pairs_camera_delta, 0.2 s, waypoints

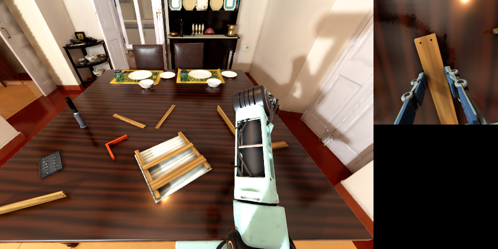R 401 129 864, 2 82 58, -18 -57 81, 42. Base. Camera 690, 0 -75 -66

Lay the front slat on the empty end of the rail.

position x=+0 y=-8 z=-6 grip=-9
